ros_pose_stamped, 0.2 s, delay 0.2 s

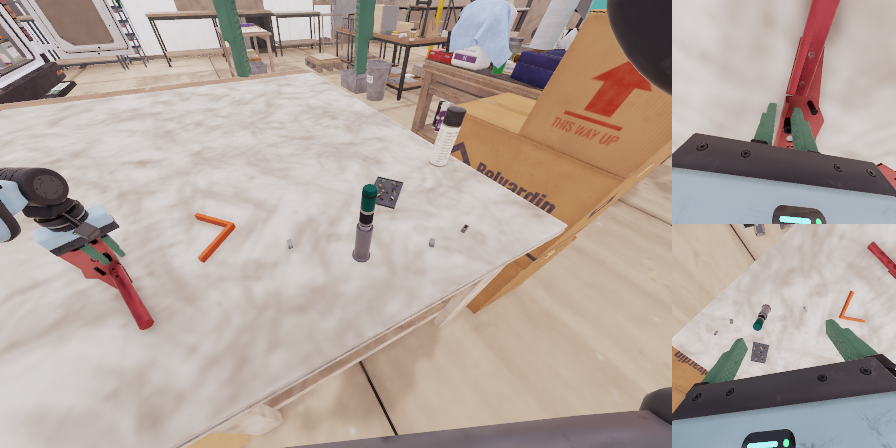R 498 7 434, 0 0 -100, 0 100 0, 110. L 583 520 30, -1 0 -100, -71 70 1, 22. Base. Head -4 46. Camera 215 -6 484, 69 -5 -72, -8 -100 0
right_pose: {position: {x: 0.4983, y: 0.0069, z: 0.4336}, orientation: {x: 0.000, y: 1.000, z: -0.001, w: 0.000}}
right_gripper: {position: 0.1100}
left_pose: {position: {x: 0.5827, y: 0.5200, z: 0.0303}, orientation: {x: 0.386, y: -0.923, z: -0.003, w: 0.002}}
left_gripper: {position: 0.0220}
base: {forward: 0.0000, left: 0.0000, turn_left: 0.000}
head: {pan: -0.078, tilt: 0.808}

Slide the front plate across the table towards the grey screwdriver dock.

right_pose: {position: {x: 0.4983, y: 0.0068, z: 0.4335}, orientation: {x: 0.000, y: 1.000, z: -0.001, w: 0.000}}
left_pose: {position: {x: 0.5836, y: 0.5201, z: 0.0218}, orientation: {x: 0.385, y: -0.923, z: -0.001, w: 0.000}}
base: {forward: 0.0000, left: 0.0001, turn_left: 0.000}
